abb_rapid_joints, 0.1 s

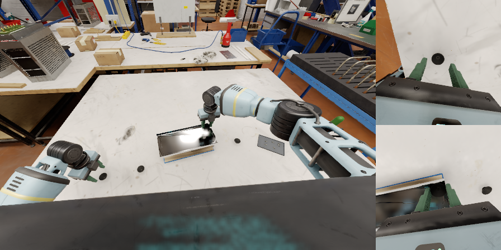R joints 86 18 -94 57 82 -75 -150, 575 -152 110, 0 1 -100, 19 -98 -1, 37. L joints 15 46 -11 106 46 -98 -81, 359 406 60, 0 0 -100, 98 -17 0, 56. Torso joints 502. Base. Camera 112 -6 664, 65 -5 -76, -8 -100 0
T_ROB_R: MoveAbsJ [86.4,17.9,-93.6,57.5,82.5,-75.3,-150.2], vmax, fine, tool0;
T_ROB_R: g_MoveTo 36.6;
T_ROB_L: MoveAbsJ [15.0,45.6,-10.8,106.2,45.7,-97.5,-80.8], vmax, fine, tool0;
T_ROB_L: g_MoveTo 55.5;
Set_torso [502.1];
Set_base [0.0,0.0,0.0];

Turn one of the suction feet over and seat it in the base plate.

T_ROB_R: g_MoveTo 51.6;
Set_base [0.0,0.2,0.0];
